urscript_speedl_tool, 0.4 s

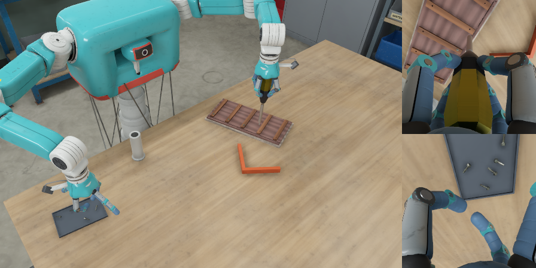R -326 833 603, 3 100 2, 42 -3 91, 12, tips 0 -13 111, 96 0 109, 0 13 111, -96 0 109. L 219 700 973, 0 100 0, 72 -1 -70, 26, tips 0 21 120, 21 0 121, 0 -19 120, -19 0 120. Base. Camera 903, 0 68 73, 100 0 0

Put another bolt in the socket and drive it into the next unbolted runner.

speedl(in_tool([0.009, -0.045, 0.084, 0.07, 0.05, 0.39]), a=5) # right
rq_move(231) # right
set_thumb([0.000, 0.000, 0.000]) # right
set_index([0.000, 0.000, 0.000]) # right
set_middle([0.000, 0.000, 0.000]) # right
set_ring([0.000, 0.000, 0.000]) # right
speedl(in_tool([0.000, 0.000, 0.023, 0.00, 0.00, 0.00]), a=5) # left
rq_move(232) # left
set_thumb([0.000, 0.000, 0.000]) # left
set_index([0.000, 0.000, 0.000]) # left
set_middle([0.000, 0.000, 0.000]) # left
set_ring([0.000, 0.000, 0.000]) # left
set_base([0.000, 0.000, 0.000])
